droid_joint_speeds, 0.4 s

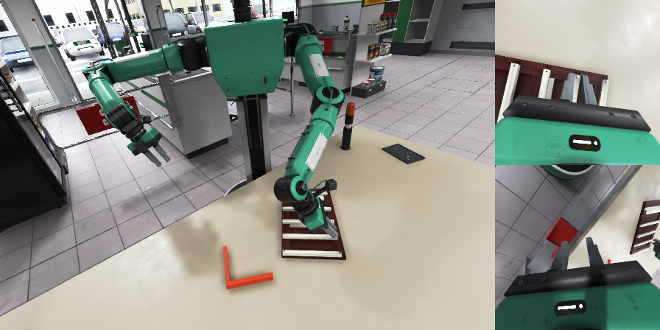R joints 79 77 -94 112 -76 64 -151, 483 -358 189, 0 41 -91, 0 91 41, 33. L joints 66 5 -85 37 41 -91 121, 760 209 47, 7 60 -80, 99 -11 0, 13. Torso joints 689. Base. Camera 1260 6 643, -84 -5 -55, 1 99 -11

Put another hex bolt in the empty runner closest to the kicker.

[0.00, 0.00, 0.00, 0.00, 0.00, 0.00, 0.00, 0.70, 0.00, 0.62, 0.22, 0.93, 0.27, -0.27, -0.06, 0.88, -0.002, 0.000, 0.000, 0.000]
